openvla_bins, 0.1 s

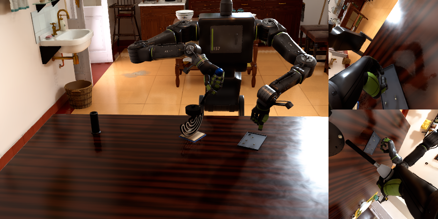R 216 -76 1554, 0 78 -63, 91 26 33, 0, tips 35 63 103, 20 37 69, 5 35 69, -9 30 65, -22 30 63. L 442 97 1686, -17 94 30, -27 25 -93, 0, tips 17 -36 106, 19 -58 108, 7 -44 74, -10 -40 66, -22 -39 60. Base. Camera 828, -4 -92 -40

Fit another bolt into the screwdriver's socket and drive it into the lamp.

130 130 122 131 135 128 0 128 128 128 128 128 128 128 128 128 128 128 128 128 128 128 128 128 128 128 128 128 0 128 128 128 128 128 128 128 128 128 128 128 128 128 128 128 128 128 128
